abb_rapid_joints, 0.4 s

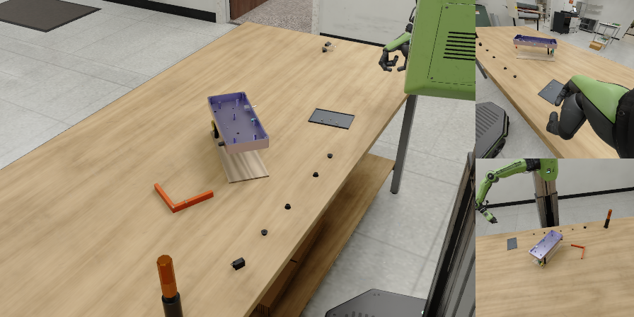R joints -62 77 46 67 83, 143 -610 172, -10 38 -92, 99 14 -5, 6, tips 18 32 106, 18 62 108, 6 44 74, -10 40 66. Torso joints 817. Base. Camera 169 1019 937, 26 -77 -58, -95 -30 -4
MoveAbsJ [-61.8,77.1,46.4,67.0,83.0], vmax, fine, tool0;
g_MoveTo 6.4;
Set_thumb [18.0,31.5,106.4];
Set_index [17.8,62.2,107.5];
Set_middle [6.1,43.6,73.7];
Set_ring [-10.0,40.2,66.1];
Set_torso [816.9];
Set_base [0.0,0.0,0.0];

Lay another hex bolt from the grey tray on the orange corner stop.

MoveAbsJ [-60.2,75.9,48.8,58.6,88.0], vmax, fine, tool0;
g_MoveTo 6.5;
Set_thumb [17.9,31.4,106.4];
Set_index [17.8,61.9,107.4];
Set_middle [5.9,44.0,73.5];
Set_ring [-10.0,40.6,66.0];
